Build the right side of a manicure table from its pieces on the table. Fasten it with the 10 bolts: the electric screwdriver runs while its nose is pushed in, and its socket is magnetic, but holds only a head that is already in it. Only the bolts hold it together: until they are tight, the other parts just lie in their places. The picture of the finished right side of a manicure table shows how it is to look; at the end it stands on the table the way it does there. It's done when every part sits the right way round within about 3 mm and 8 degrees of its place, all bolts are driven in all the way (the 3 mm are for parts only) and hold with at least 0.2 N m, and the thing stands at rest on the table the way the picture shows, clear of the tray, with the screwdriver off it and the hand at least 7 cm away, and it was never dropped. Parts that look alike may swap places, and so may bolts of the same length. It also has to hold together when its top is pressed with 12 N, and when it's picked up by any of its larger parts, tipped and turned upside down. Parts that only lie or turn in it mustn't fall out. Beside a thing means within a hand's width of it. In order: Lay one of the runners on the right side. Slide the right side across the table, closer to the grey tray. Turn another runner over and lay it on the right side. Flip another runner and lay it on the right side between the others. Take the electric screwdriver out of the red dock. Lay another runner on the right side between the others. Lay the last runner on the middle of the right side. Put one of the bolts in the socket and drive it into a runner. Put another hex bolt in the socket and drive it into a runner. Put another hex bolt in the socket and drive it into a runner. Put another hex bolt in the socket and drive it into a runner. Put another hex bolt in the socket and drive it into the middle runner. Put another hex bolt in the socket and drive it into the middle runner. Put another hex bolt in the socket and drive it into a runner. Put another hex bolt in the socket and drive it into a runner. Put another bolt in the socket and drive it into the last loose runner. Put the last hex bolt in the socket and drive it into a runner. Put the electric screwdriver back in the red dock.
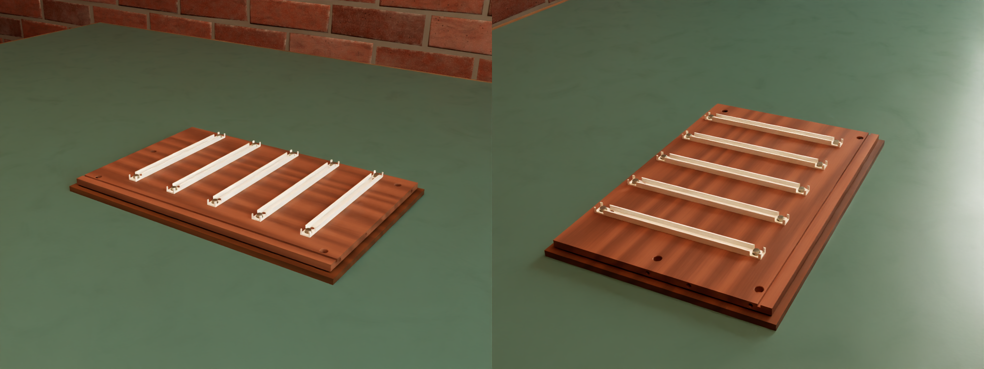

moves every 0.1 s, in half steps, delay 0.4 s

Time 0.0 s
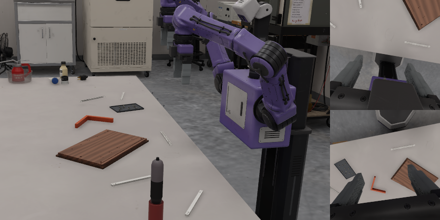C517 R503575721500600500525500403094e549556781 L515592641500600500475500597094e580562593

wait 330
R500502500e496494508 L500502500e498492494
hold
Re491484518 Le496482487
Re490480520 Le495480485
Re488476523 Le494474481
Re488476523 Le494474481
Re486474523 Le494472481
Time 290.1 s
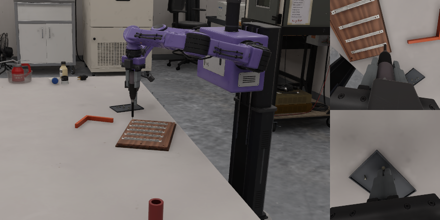C517 R466659789502600496492496400003e494580866 L467621728500600500416500554032e530564672

R550492357455560443500e471528461
R548492357457560436500 L502500499
R546492360460556431500
R544494367463550430500
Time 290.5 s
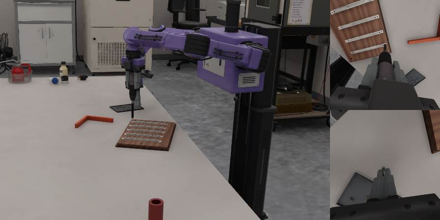C517 R473657770519594472462480410003e490581861 L467623728500600500416500554032e530565672

R540498379469544434500e479560452 L500498500
R534508401474534445500
R526520429481524460500
R514524458488514476500
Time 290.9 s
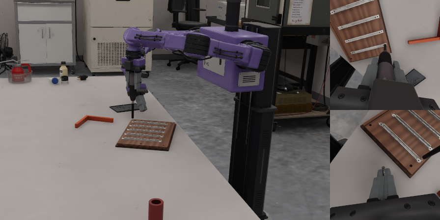C517 R481656747538573443428485432003e485587853 L467623728500600500416500554032e530565672

R508524479
R504516492
R501508497499500498500
hold
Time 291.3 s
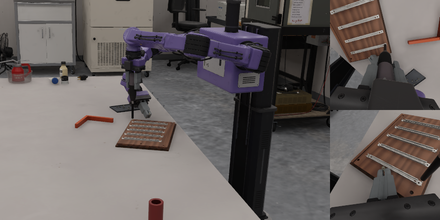C517 R485658733545555429416499445003e483597846 L467623728500600500416500554032e530565672

hold
hold
hold
hold
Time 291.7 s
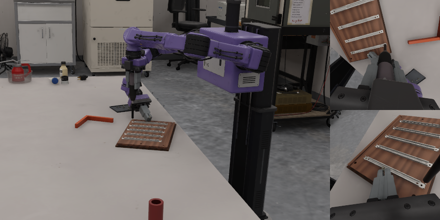C517 R486660732546553428416500446003e483598845 L467623728500600500416500554032e530565672

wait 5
L501502502
L501506504
L504510505
L503512503
L503510501
L502508499
L502506499
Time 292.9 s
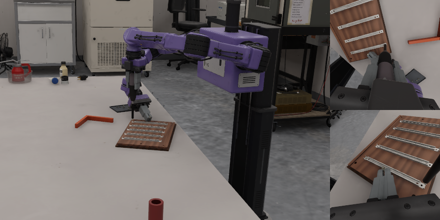C517 R486660732546553429416500446003e483598845 L467624728500600500416500554032e529566673

L502504499
L500502500
L500500500
hold
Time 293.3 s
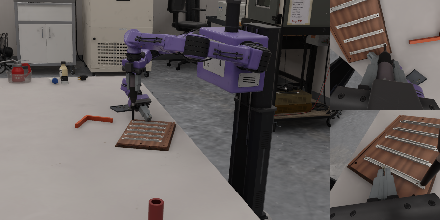C517 R486660732546553429416500446003e483598845 L467626729500600500416500554032e529567672

hold
hold
hold
hold
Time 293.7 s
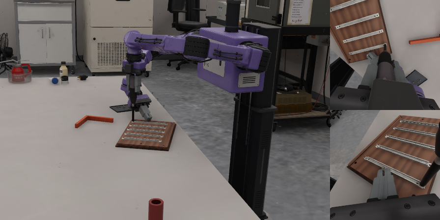C517 R486660732546553429416500446003e483598845 L468627729500600500416500554032e529567672

L500500500
L500502500
L500508500
L500510500
L500514500
L499516498
L499516498
L499516498
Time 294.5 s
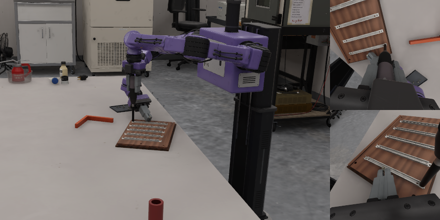C517 R486660732546553428416500446003e483598845 L468627729500600500416500554032e529567672

hold
hold
R500504500
hold
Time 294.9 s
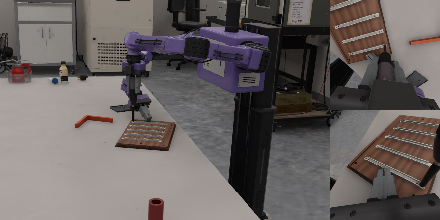C517 R486660732546553428416500446002e483598845 L468628729500600500416500554032e529568672

hold
hold
hold
hold
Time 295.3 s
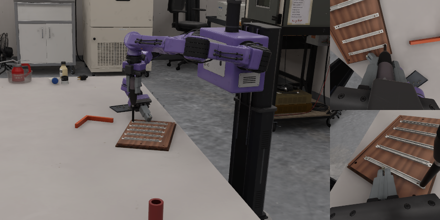C517 R486660732546553428416500446002e483598845 L468628729500600500416500554032e529568672

hold
hold
hold
hold
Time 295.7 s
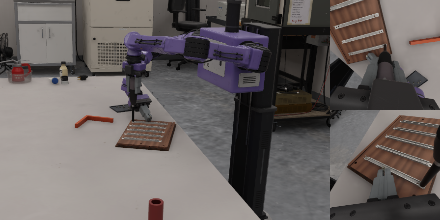C517 R486660732546553428416500446002e483598845 L468628729500600500416500554032e529568672

hold
hold
hold
hold
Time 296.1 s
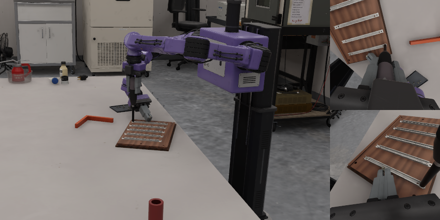C517 R486660732546553428416500446002e483598845 L468628729500600500416500554032e529568672

hold
hold
hold
hold
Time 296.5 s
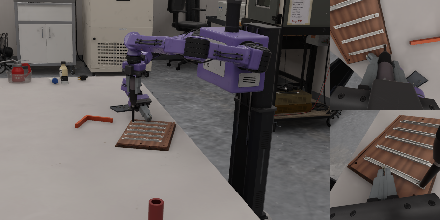C517 R486660732546553428416500446002e483598845 L468628729500600500416500554032e529568672

hold
hold
hold
hold
